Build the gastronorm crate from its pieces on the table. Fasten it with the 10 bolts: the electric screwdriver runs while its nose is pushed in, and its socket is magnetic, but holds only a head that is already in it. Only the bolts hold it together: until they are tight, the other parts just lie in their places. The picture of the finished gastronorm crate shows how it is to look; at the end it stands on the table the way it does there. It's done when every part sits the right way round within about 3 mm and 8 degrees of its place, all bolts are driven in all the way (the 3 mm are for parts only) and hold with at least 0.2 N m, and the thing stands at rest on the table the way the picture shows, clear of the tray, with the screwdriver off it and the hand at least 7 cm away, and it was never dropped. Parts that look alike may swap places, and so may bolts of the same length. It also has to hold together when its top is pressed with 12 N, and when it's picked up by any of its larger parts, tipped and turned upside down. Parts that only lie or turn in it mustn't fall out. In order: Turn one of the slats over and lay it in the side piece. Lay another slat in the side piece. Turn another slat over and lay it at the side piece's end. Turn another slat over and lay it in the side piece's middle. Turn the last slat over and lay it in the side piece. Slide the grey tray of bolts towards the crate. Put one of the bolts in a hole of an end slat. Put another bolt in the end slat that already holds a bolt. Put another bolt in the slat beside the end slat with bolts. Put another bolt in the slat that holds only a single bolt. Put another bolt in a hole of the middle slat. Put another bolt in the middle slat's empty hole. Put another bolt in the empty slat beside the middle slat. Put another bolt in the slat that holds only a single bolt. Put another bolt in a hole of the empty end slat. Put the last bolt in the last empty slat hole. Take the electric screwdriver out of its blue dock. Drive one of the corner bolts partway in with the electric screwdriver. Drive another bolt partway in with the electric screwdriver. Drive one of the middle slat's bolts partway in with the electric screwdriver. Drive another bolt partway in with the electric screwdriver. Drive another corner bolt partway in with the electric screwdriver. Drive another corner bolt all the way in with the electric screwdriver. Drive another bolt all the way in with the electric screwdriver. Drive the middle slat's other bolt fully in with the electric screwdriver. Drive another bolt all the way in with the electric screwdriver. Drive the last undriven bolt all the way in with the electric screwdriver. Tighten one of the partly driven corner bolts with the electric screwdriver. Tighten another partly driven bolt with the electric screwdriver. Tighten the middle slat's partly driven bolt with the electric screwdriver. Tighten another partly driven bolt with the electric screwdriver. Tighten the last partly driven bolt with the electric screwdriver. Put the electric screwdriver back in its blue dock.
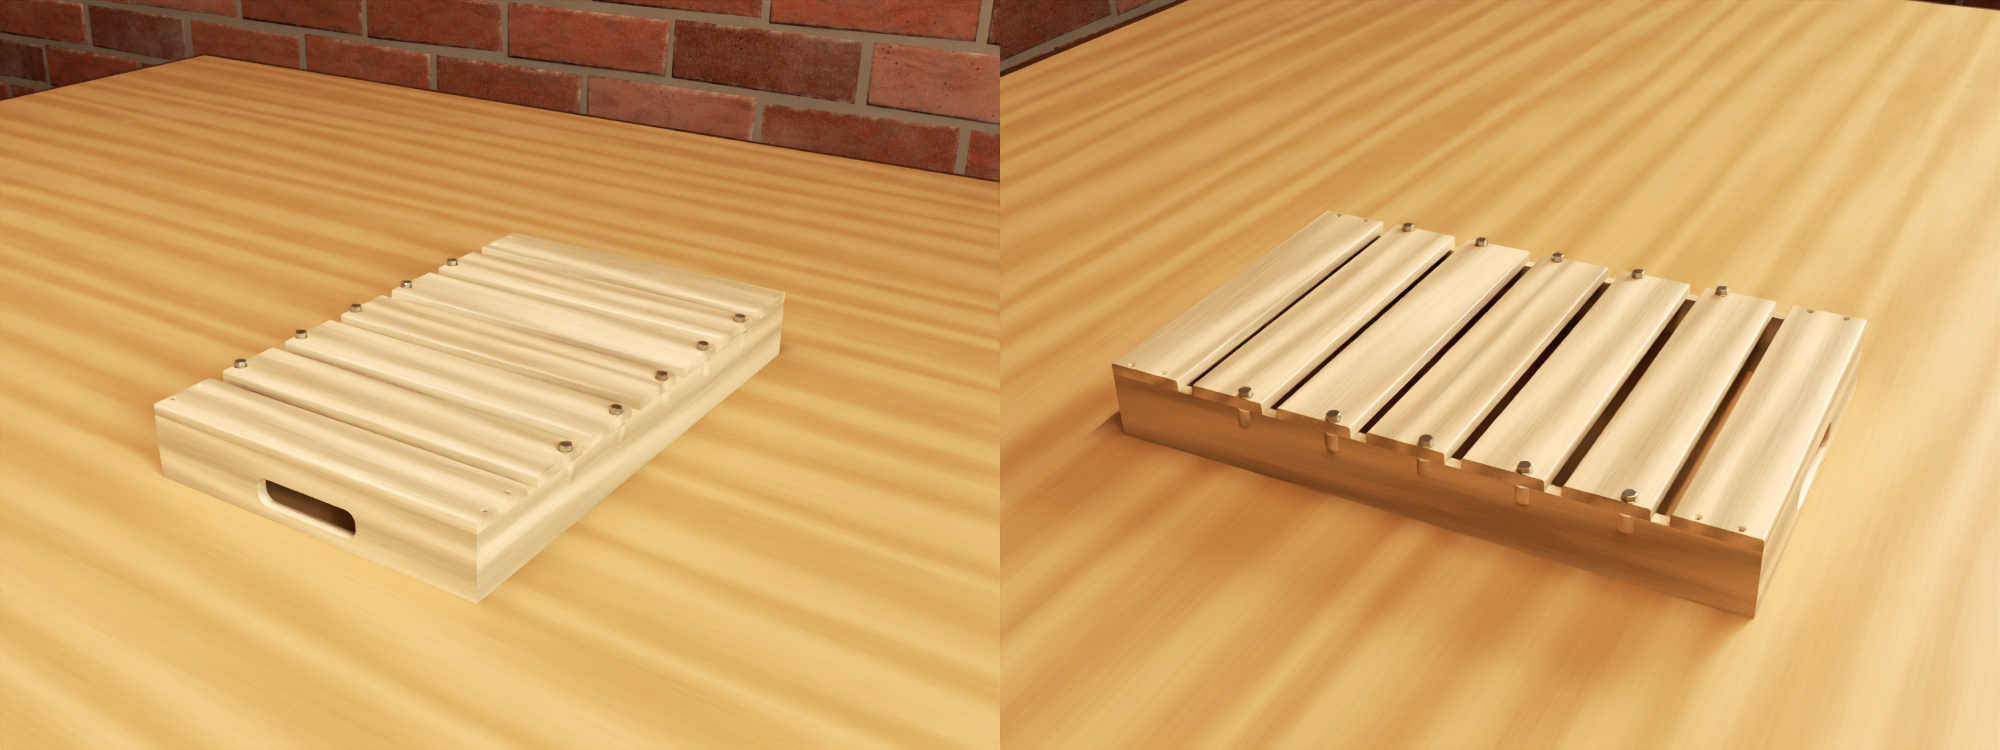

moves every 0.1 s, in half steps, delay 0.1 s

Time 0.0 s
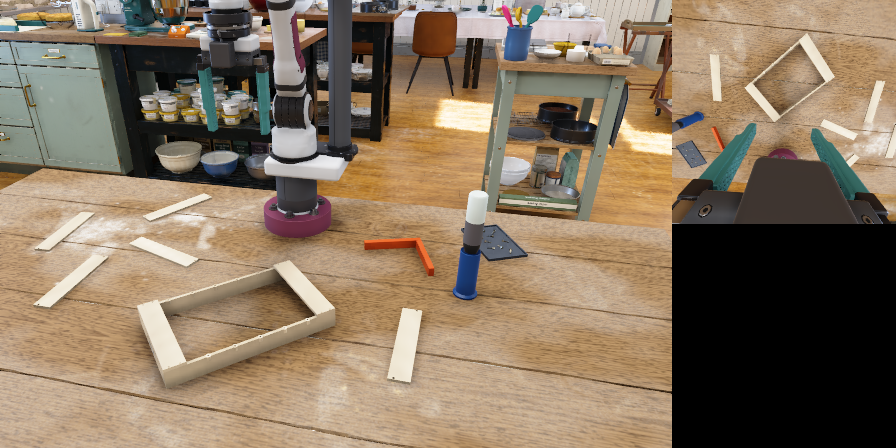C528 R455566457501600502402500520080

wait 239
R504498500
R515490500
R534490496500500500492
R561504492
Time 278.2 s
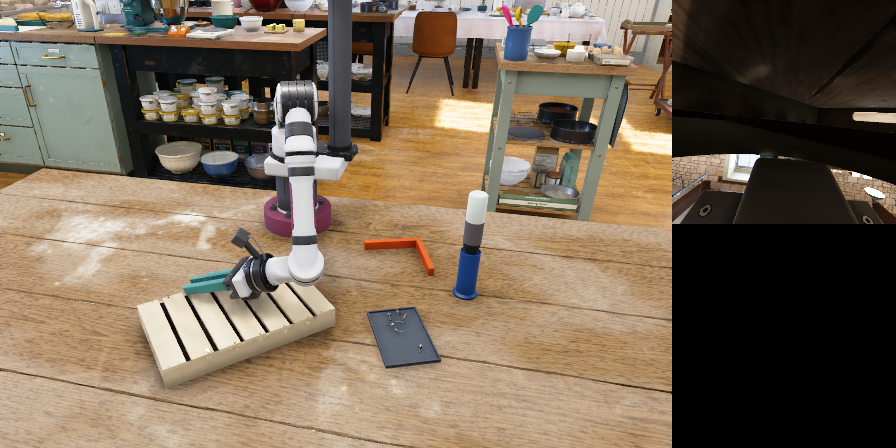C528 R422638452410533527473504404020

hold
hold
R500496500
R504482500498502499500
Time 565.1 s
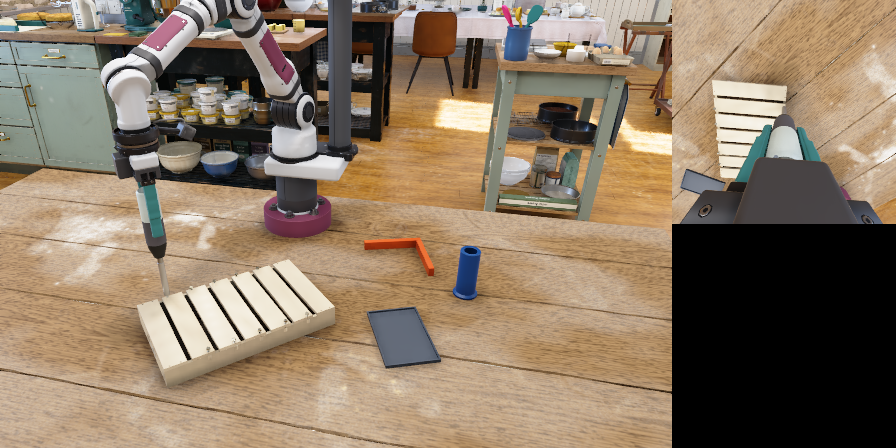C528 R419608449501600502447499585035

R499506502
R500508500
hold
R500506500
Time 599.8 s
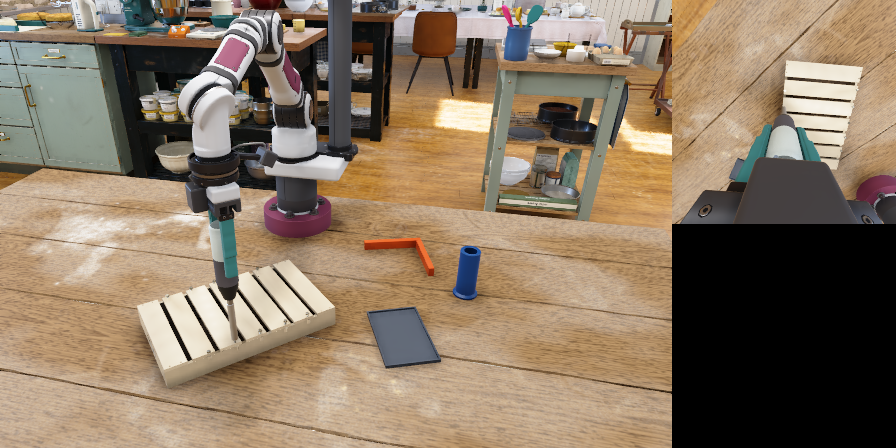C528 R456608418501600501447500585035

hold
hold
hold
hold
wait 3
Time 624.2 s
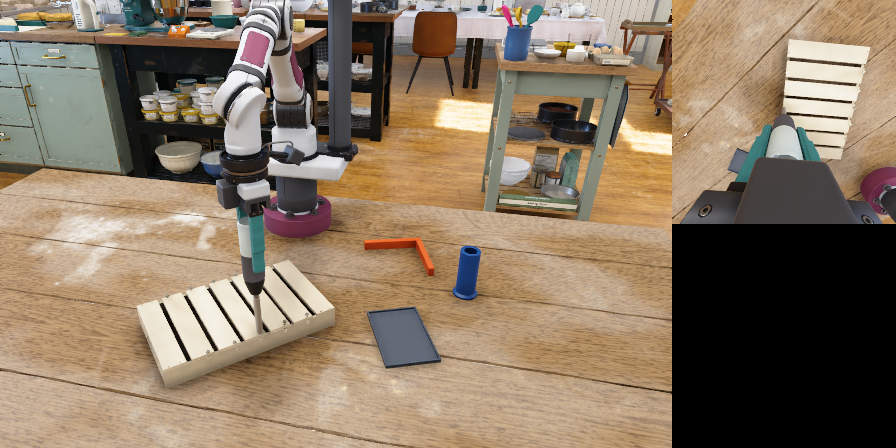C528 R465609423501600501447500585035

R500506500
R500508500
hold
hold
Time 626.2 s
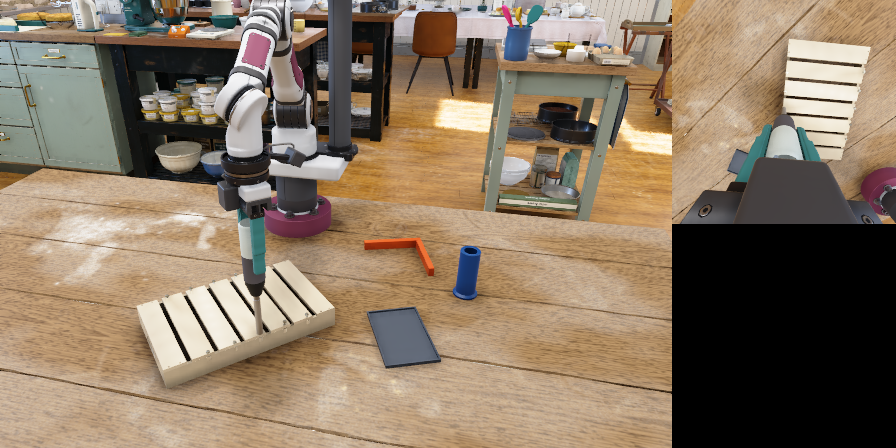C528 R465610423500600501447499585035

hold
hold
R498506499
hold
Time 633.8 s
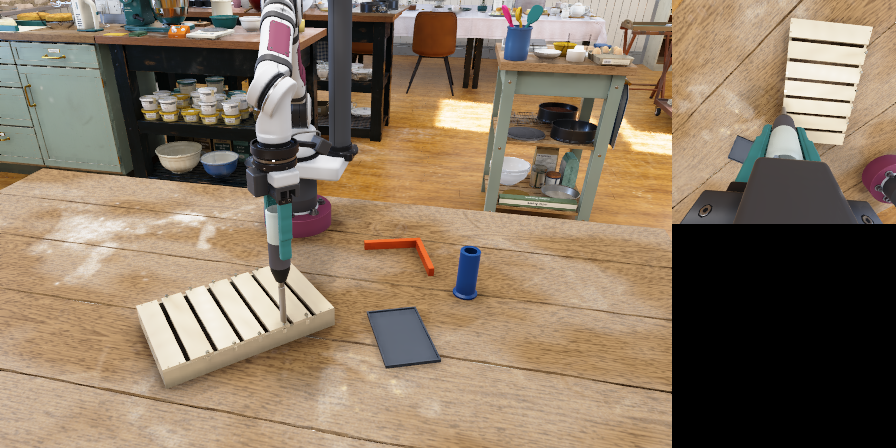C528 R475607429500600501447499585035

R503500503
hold
R497498503
R496498500
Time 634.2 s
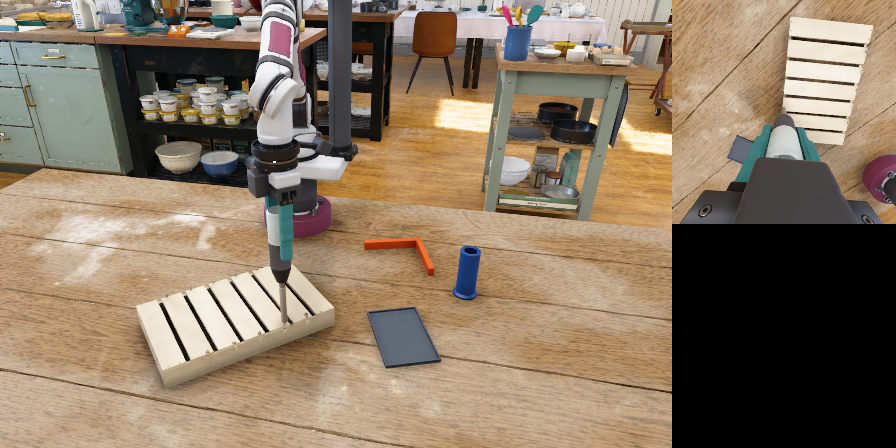C528 R475608429500600501447499585035

R496500499
R497500497
R499498497
R501498496
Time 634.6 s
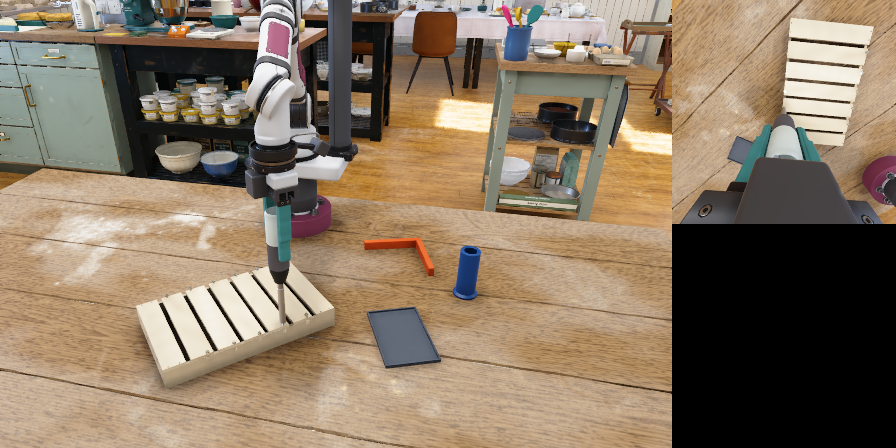C528 R474608429500600501447500585035

R505498498
hold
R504498501
R501500503
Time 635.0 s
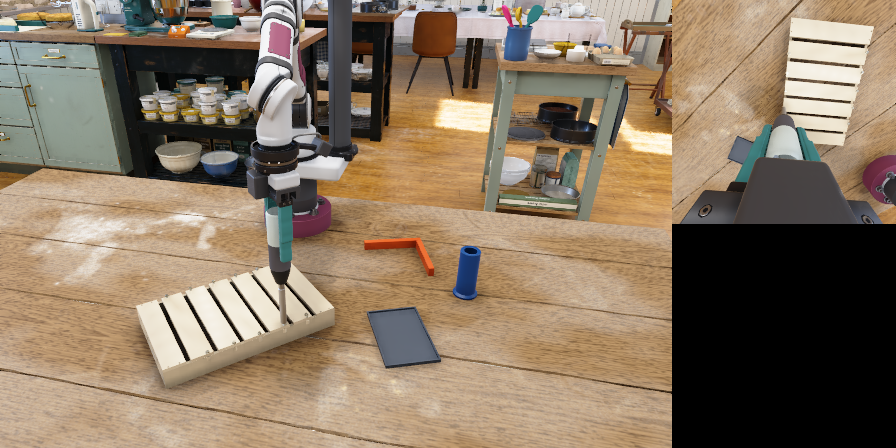C528 R475608429500600501447499585035

R497500501
hold
hold
hold
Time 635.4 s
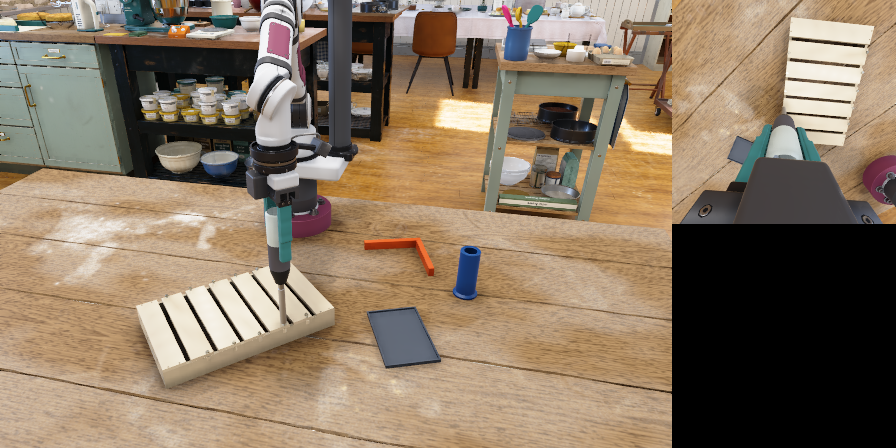C528 R475608429500600501447499585035

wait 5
R500500500
R500504500
R500506500
R500510500
hold
R500508500
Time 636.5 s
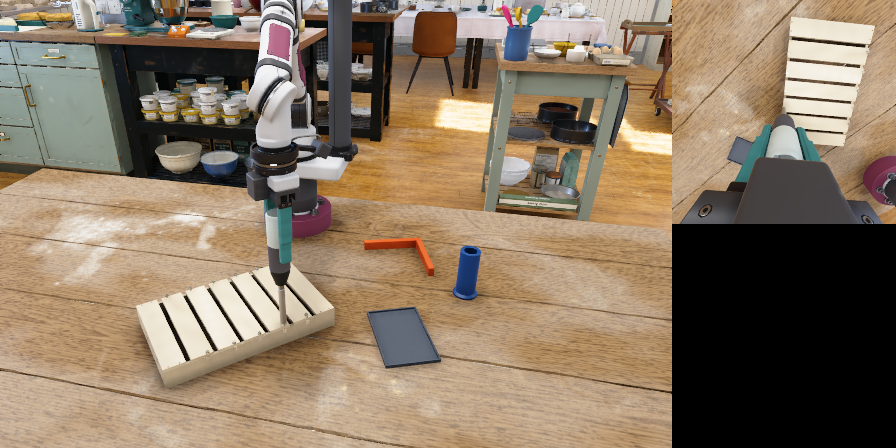C528 R475609429500600501447499585035

hold
hold
hold
hold
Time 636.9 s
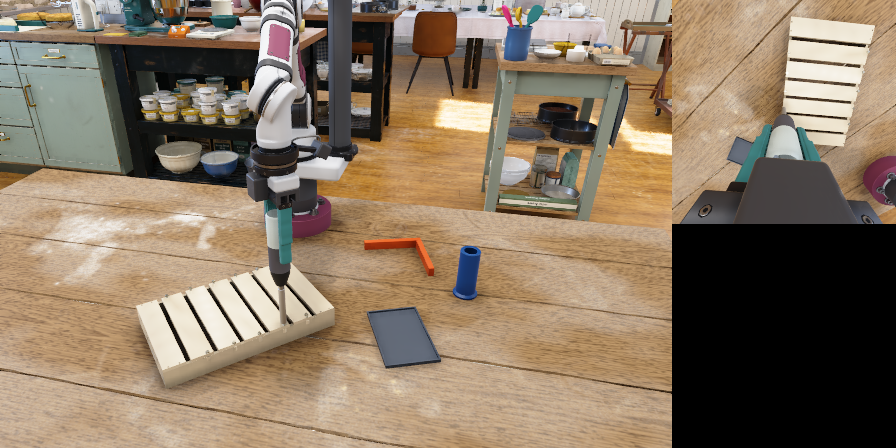C528 R475609429500600501447499585035

hold
hold
hold
hold
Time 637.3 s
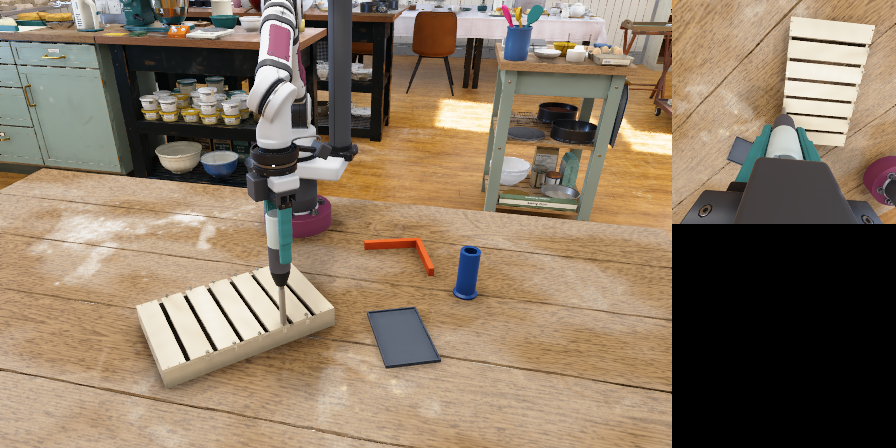C528 R475609429500600501447499585035

R500500500
R500496500
R500496500
hold
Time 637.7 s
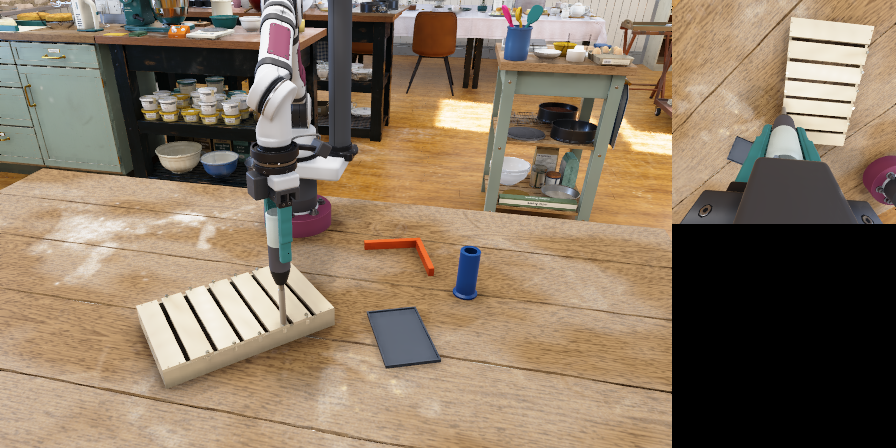C528 R475608429500600501447499585035

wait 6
R500500500
R500504500
R500510500
hold
hold
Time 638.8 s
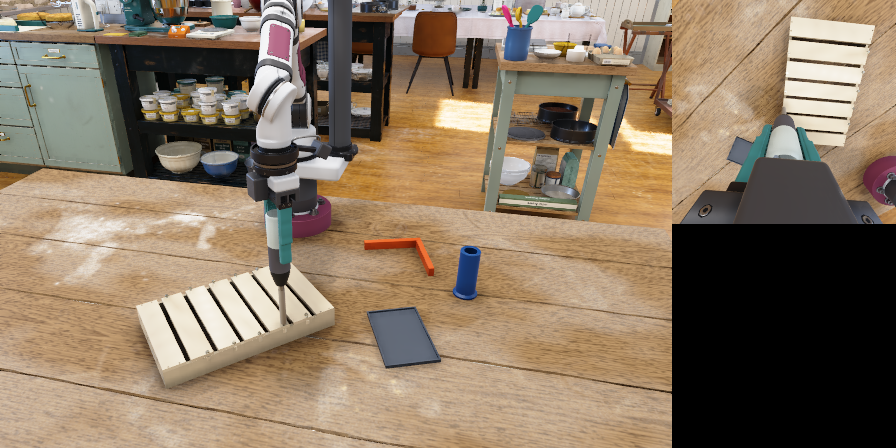C528 R475609429500600501447499585035

hold
R498506499
hold
R500508500
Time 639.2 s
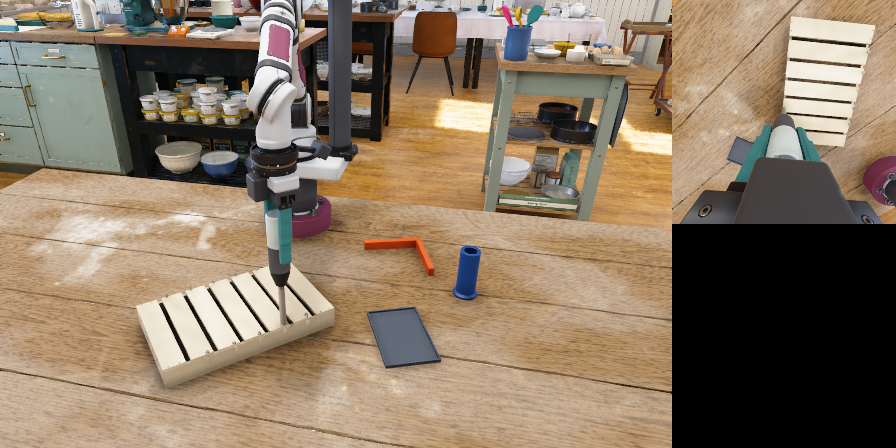C528 R475609429500600501447499585035

hold
hold
hold
hold
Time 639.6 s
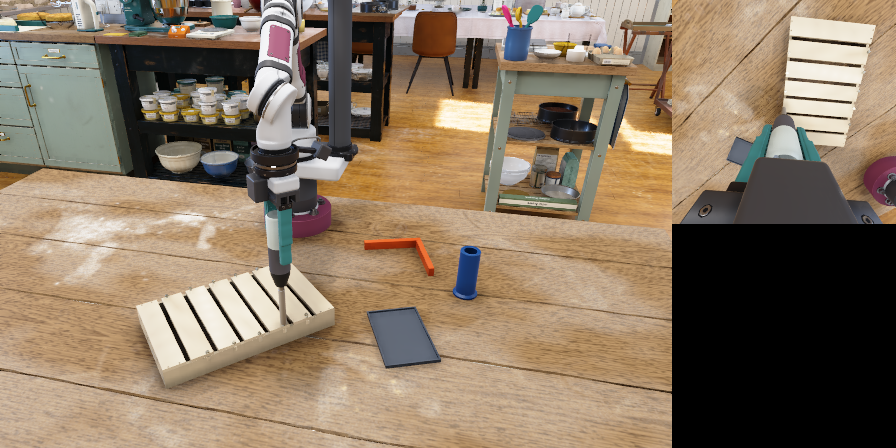C528 R475609429500600501447499585035

hold
R500506500
hold
R500508500
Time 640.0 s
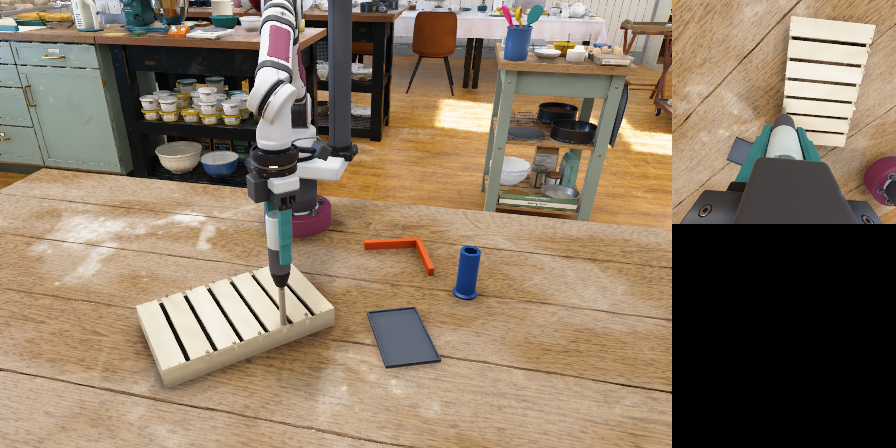C528 R475609429500600501447499585035

hold
hold
hold
hold
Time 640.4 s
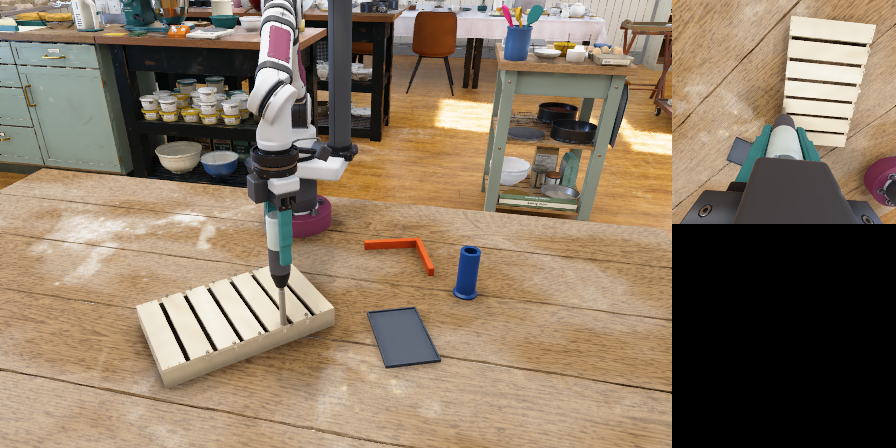C528 R475610429500600501447499585035

hold
hold
hold
hold
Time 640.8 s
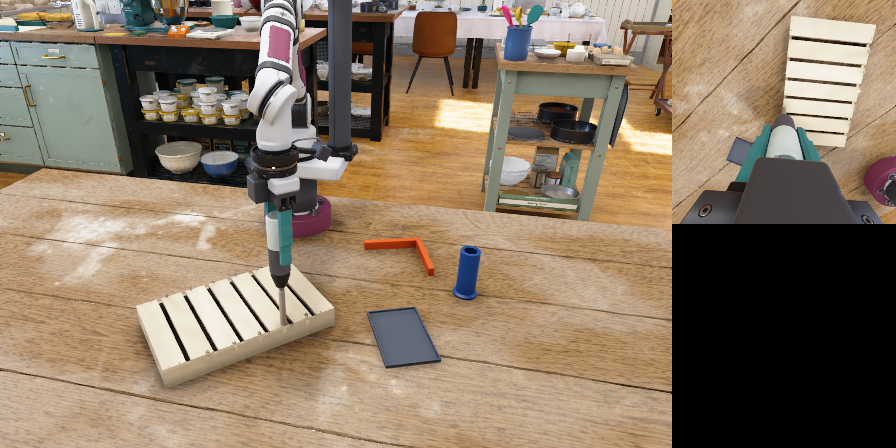C528 R475610429500600501447499585035

R500506500
hold
hold
R500506500
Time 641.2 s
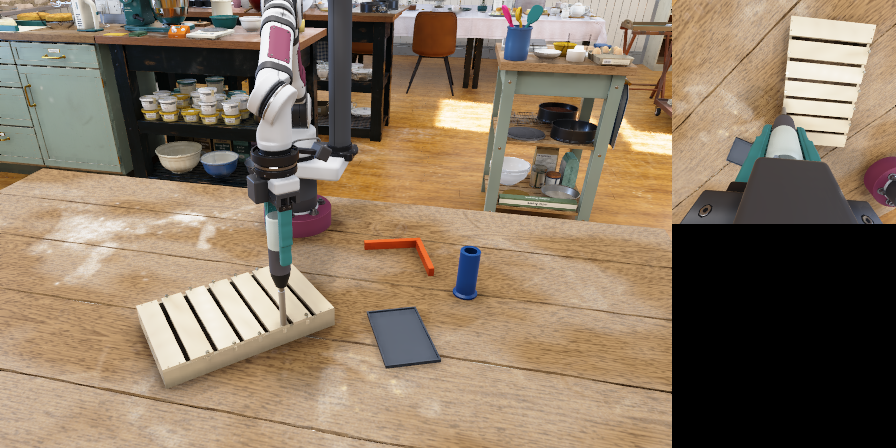C528 R475610429500600501447499585035

hold
R500508500
hold
hold
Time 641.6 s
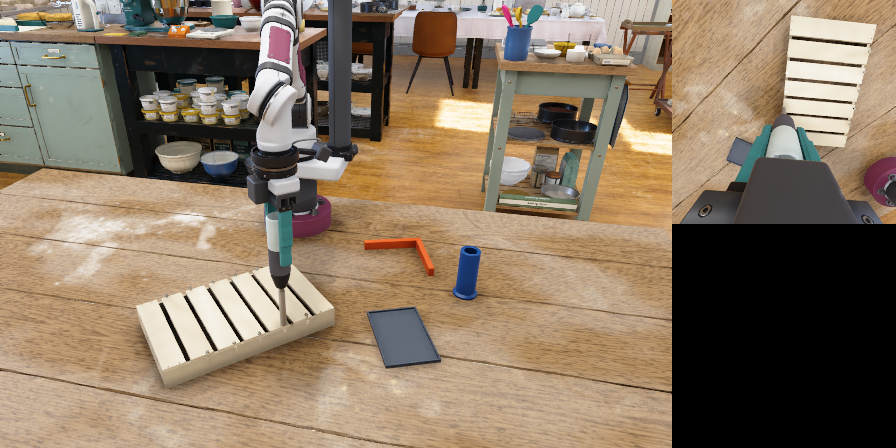C528 R475610429500600501447499585035

hold
hold
hold
R500504500
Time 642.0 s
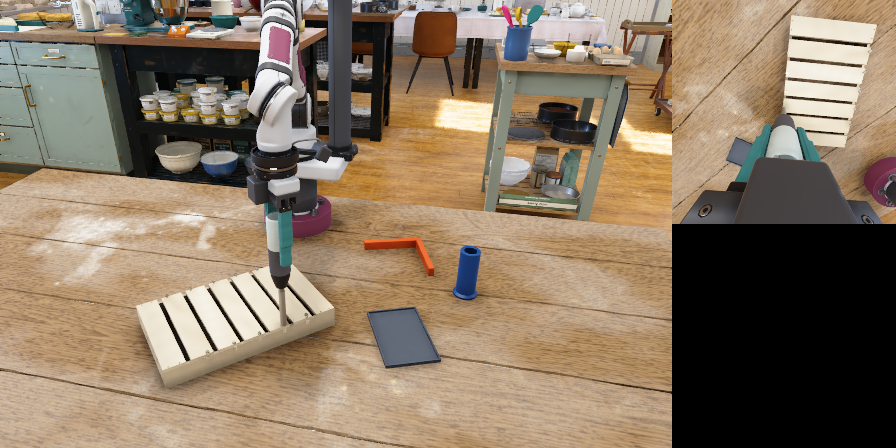C528 R475610429500600501447499585035

R500500500
R500496500
hold
hold
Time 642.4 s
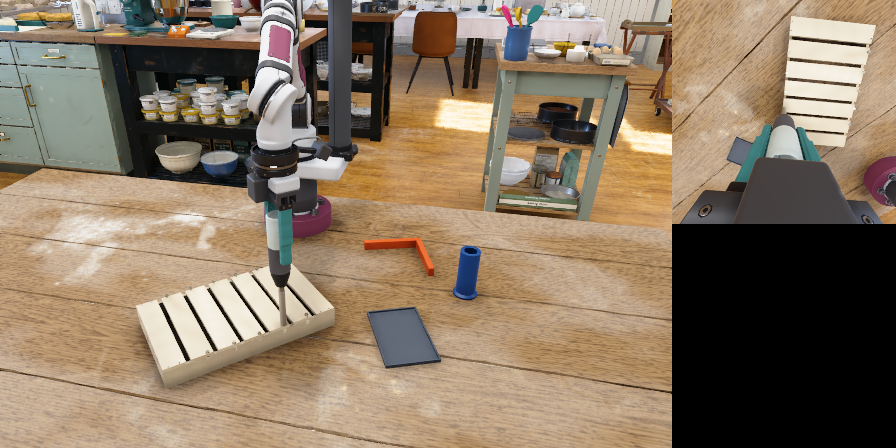C528 R475609429500600501447499585035

hold
hold
hold
hold
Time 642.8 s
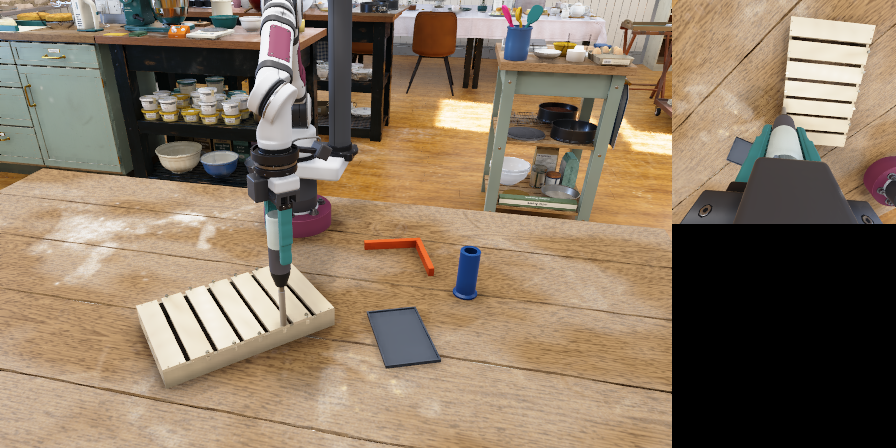C528 R475609429500600501447499585035

hold
hold
hold
hold
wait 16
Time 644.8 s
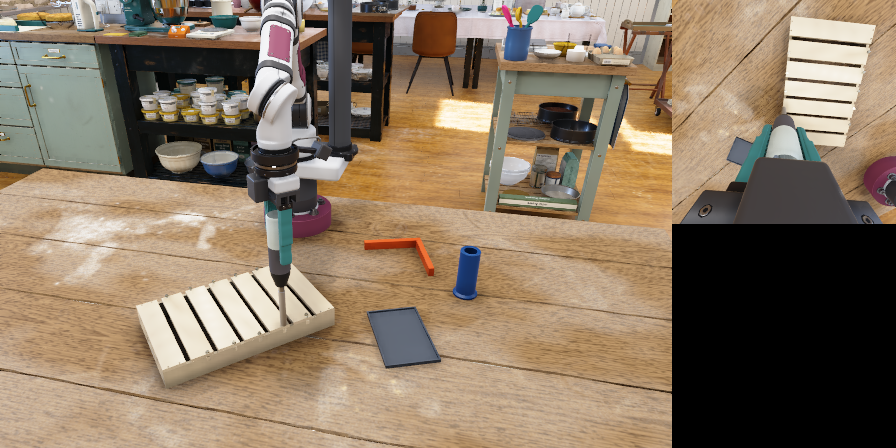C528 R475609429500600501447499585035

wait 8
R500500500
R502500501
R507500505497500503500
R513502510494500509500
R521502513493500512500
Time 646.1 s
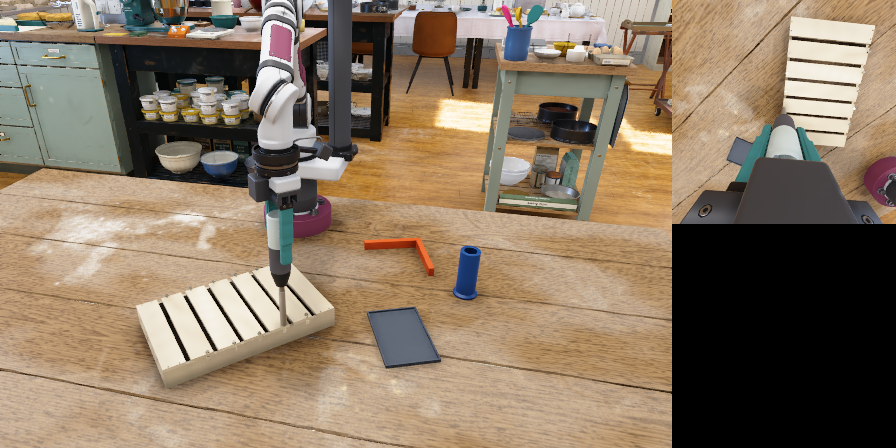C528 R475609429498600500447499585035

R523504511492500514500
R525504512492500514500
R525506514490500513500
R525506514490500513500
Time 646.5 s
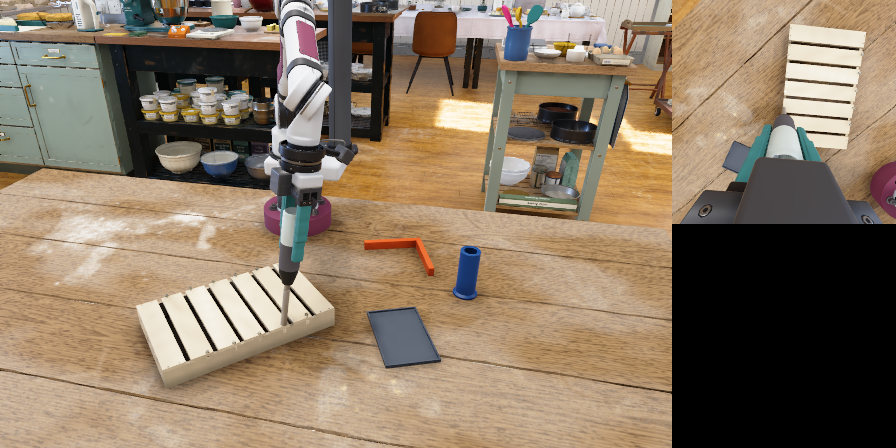C528 R479610431486599493447499585035

R523508513490500513500
R523508513490500513500
R522506515492500514500
R521508513493500512500
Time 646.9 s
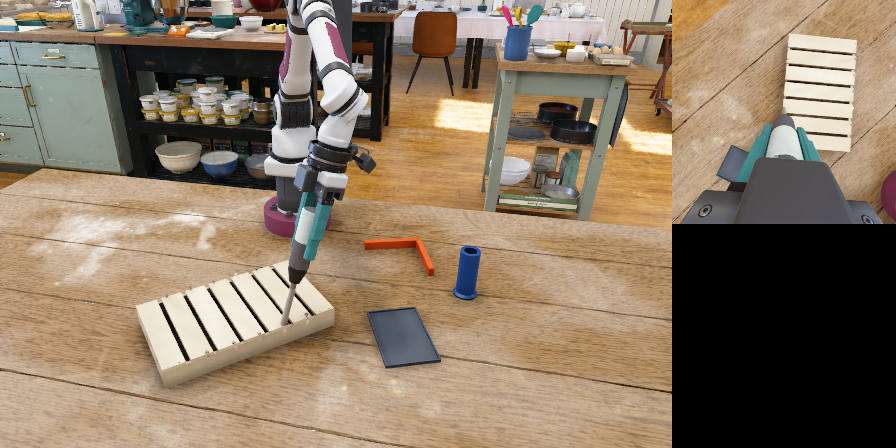C528 R484612434472595485448499585035

R519504512494500510500
R516498508494500509500
R507490503
R501480498501500496500
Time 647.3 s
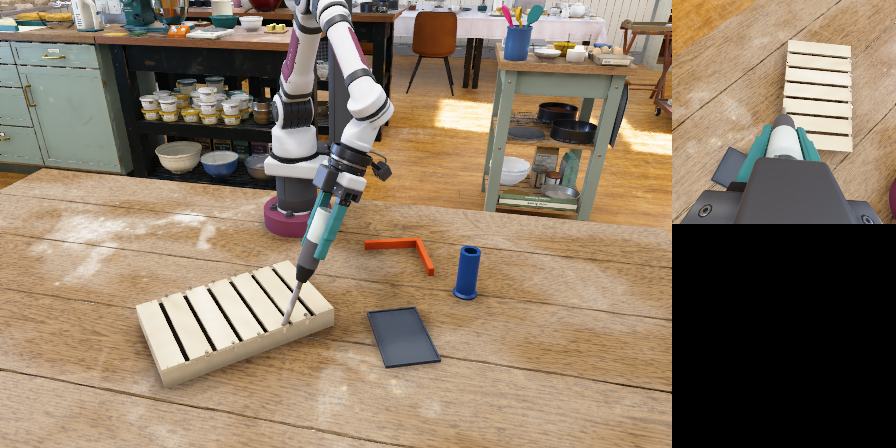C528 R487613436464591479448499585035

R494474498510500487500
R491472494517500474500
R490474494521500468500
R490480494521500463500
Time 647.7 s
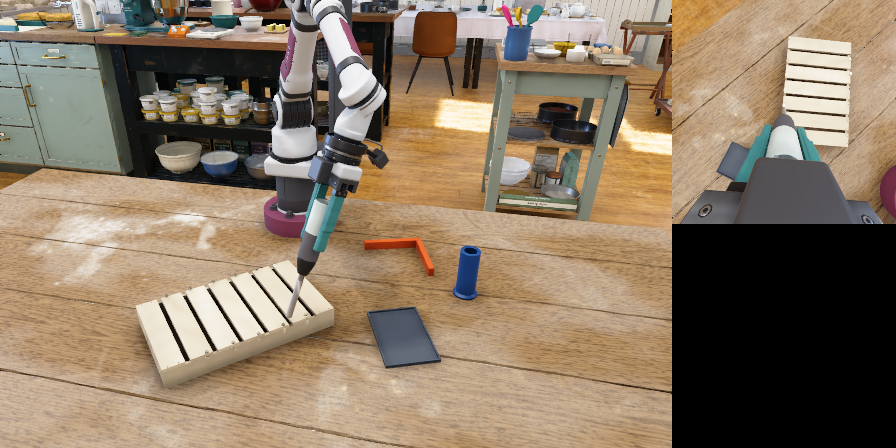C528 R487608436472595485448498585035

R490490494520500467500
R490496494515500474500
R491502494509500482500
R494504498
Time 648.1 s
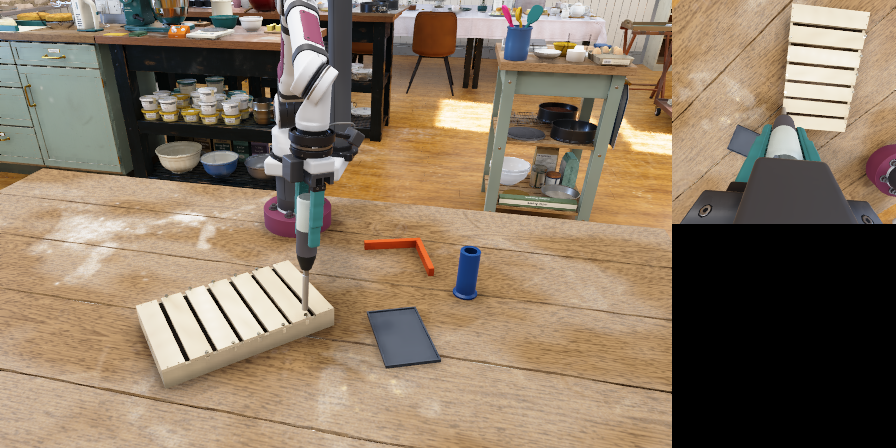C528 R485605435496600499447499585035

R498506499
hold
R500500500
hold
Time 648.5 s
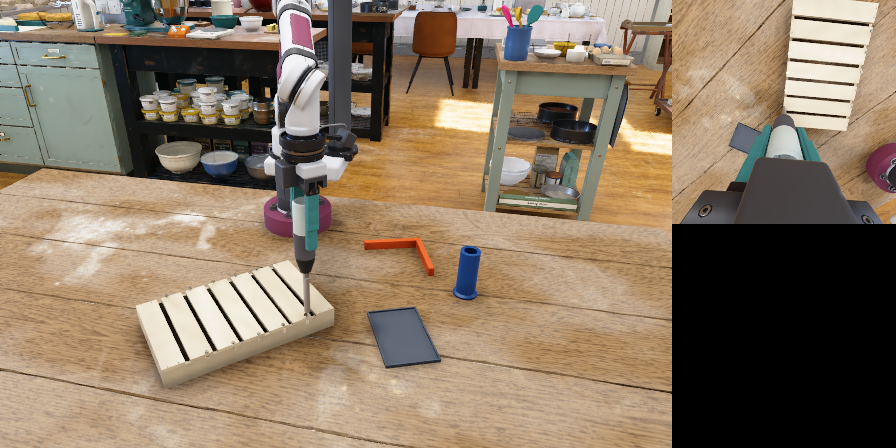C528 R485606435500600500447500585035

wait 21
R498500499
R494502498
R496504499
R498504499
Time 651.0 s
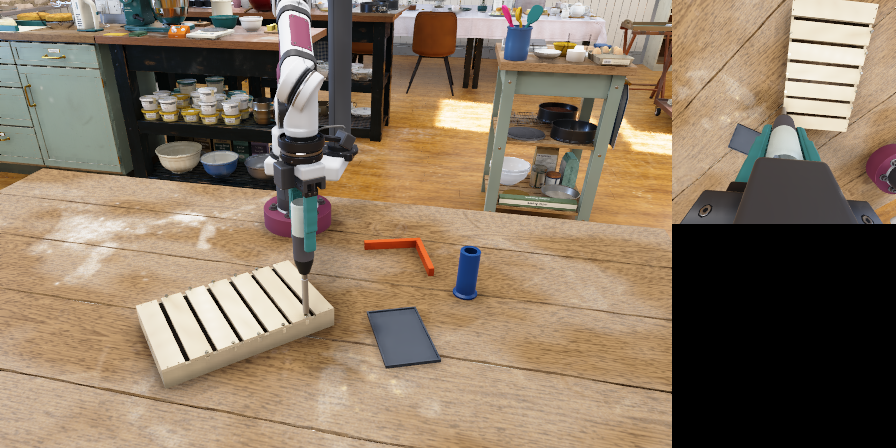C528 R484607434500600500447500585035

R501502498
R500500496
R501500496
R504500500
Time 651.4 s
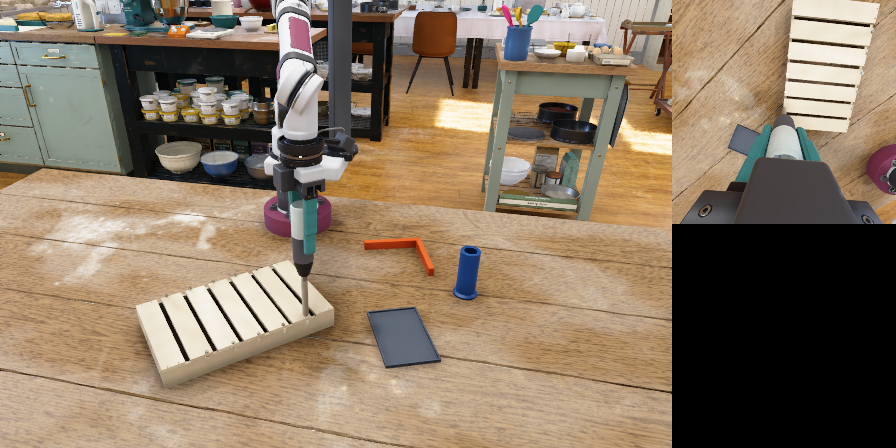C528 R484608434500600501447499585035

R503500503
R502500505
R500500504
R499500504
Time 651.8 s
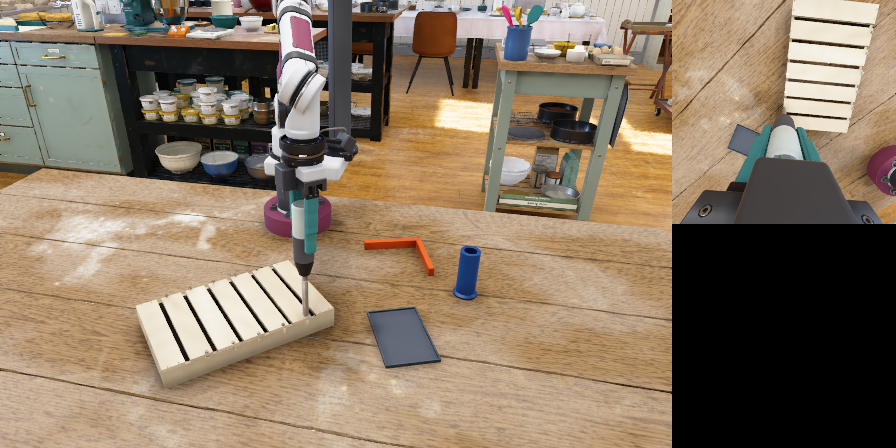C528 R484608434499600500447500585035

R495500502
R496500500
R496502499
R497502497
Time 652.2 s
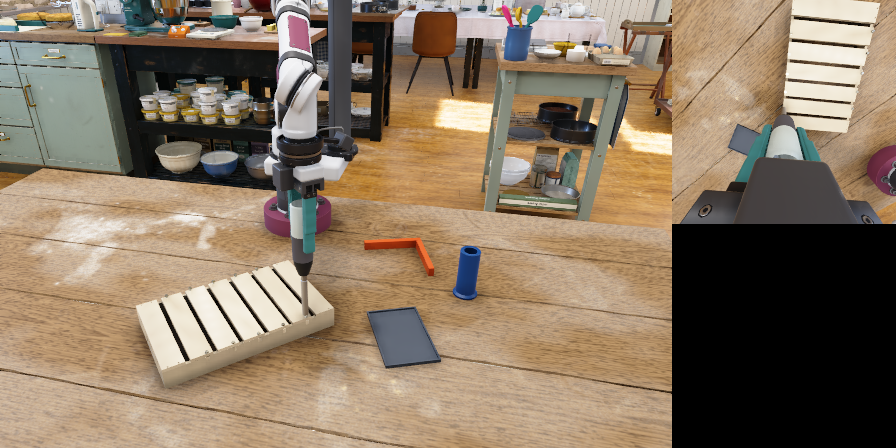C528 R484608435500600500447500585035

R501502498
R504502501
R504502501
hold
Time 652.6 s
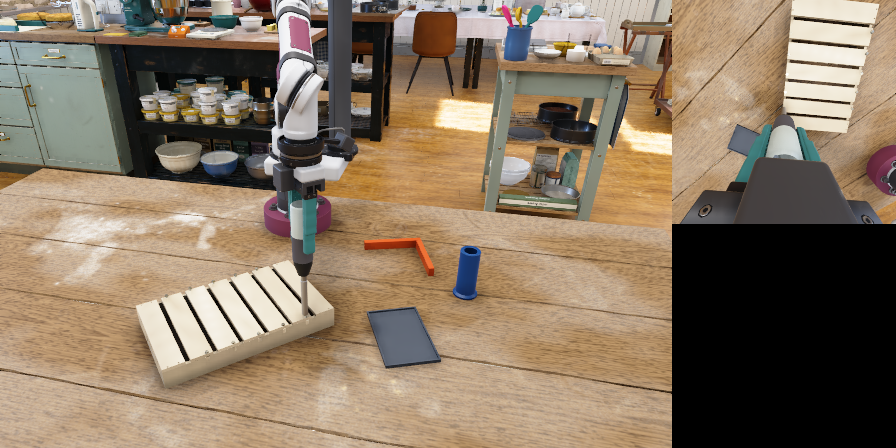C528 R484608435499600500447500585035

hold
hold
hold
hold
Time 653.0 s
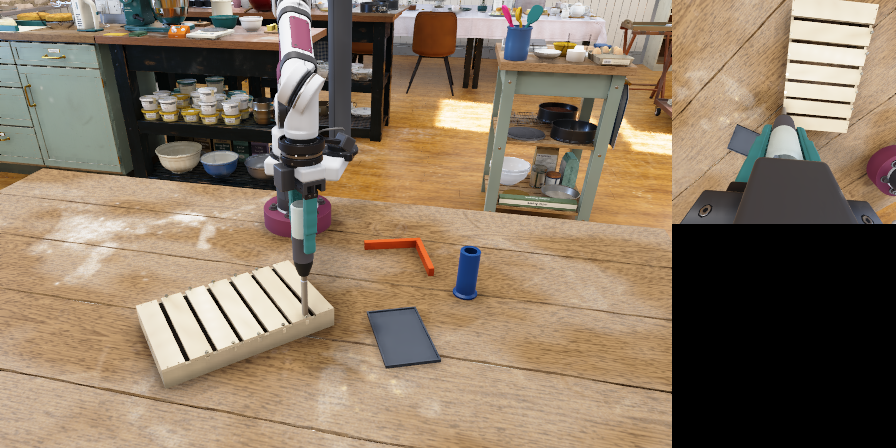C528 R484608434499600500447500585035

hold
hold
hold
hold
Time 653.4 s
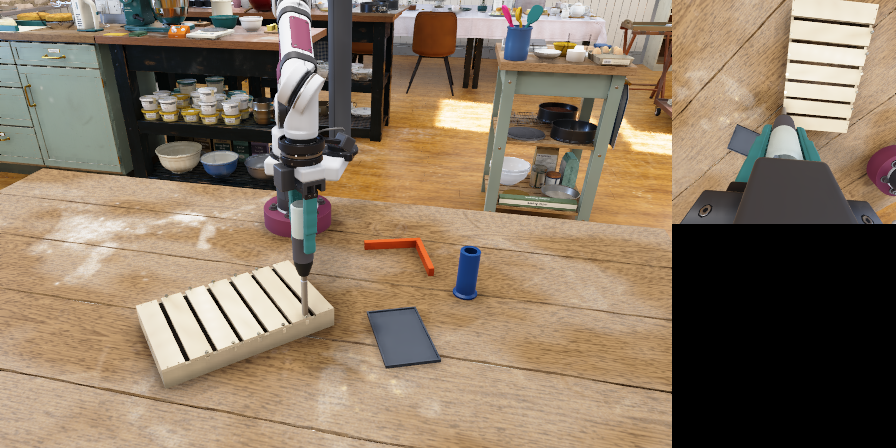C528 R484608434499600500447500585035

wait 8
R502502501
R503500503
hold
R502502501
R503502499
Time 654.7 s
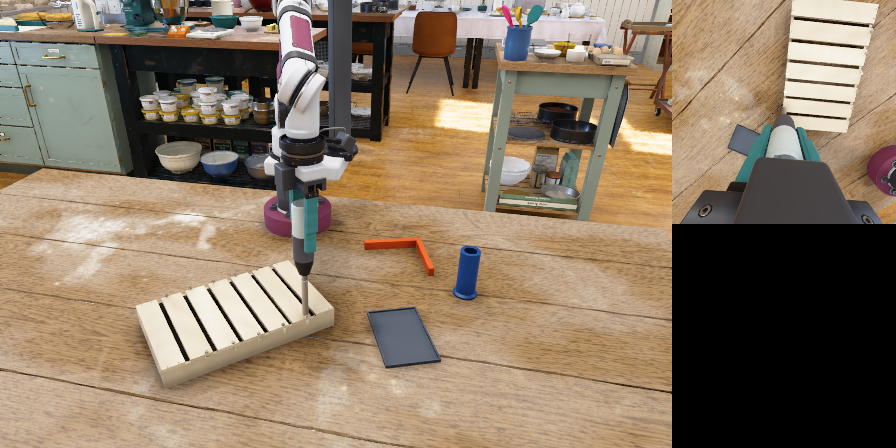C528 R484608435499600500447500585035

R504502501
R503502503
R501502503
R499502502
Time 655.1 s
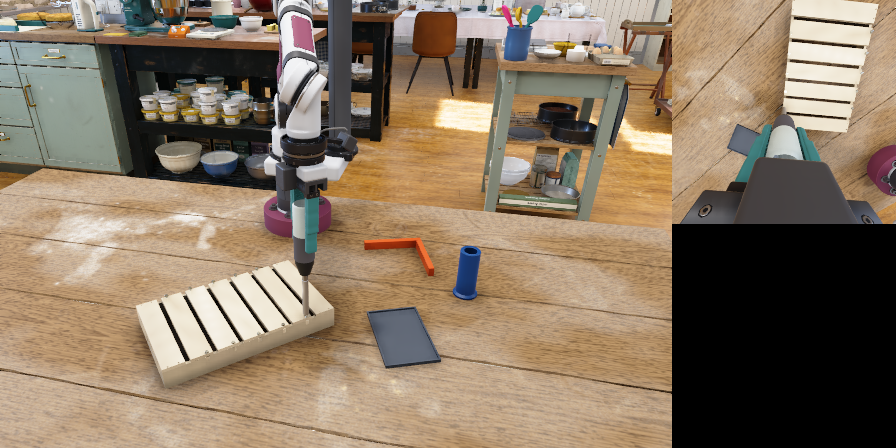C528 R485608435499600499447500585035

R497502501
R498502499
R499504497
R501504498
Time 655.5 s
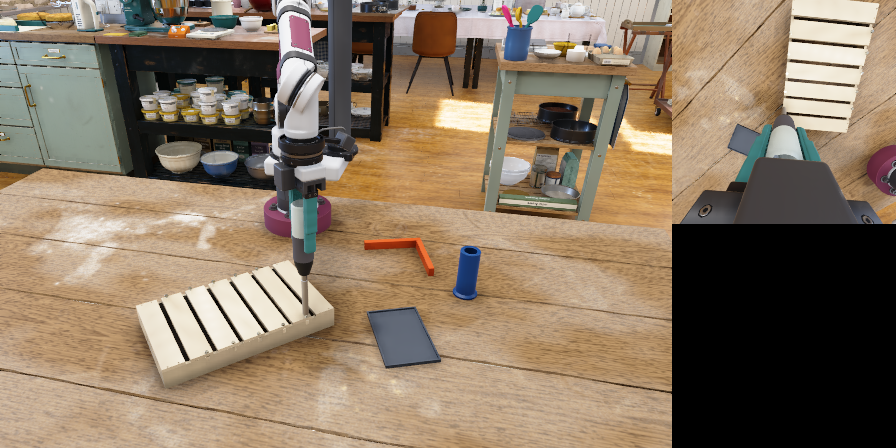C528 R484608435500600500447500585035

hold
R502502501
hold
hold
R502502501
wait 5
R500502500
hold
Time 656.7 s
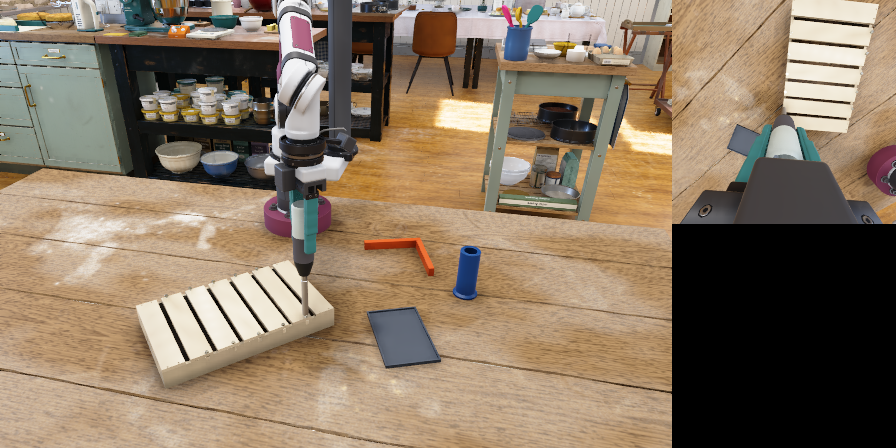C528 R484608435499600500447500585035

R502502501
hold
R503504503
R501504503
